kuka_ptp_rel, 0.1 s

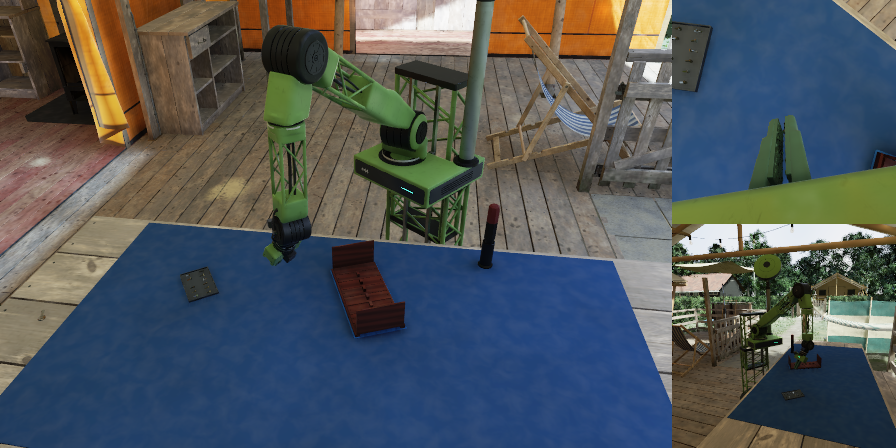R joints -13 51 126 -65 34 -19, 662 18 85, -7 -53 -84, -99 -7 12, 6. Torso joints 727. Base. Camera 1362 1135 1097, -54 -63 -56, -75 67 -3

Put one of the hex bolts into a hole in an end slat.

PTP_REL {A1 -0.26, A2 -0.59, A3 2.06, A4 -4.12, A5 -3.87, A6 -0.60}
GRIP(0.0)
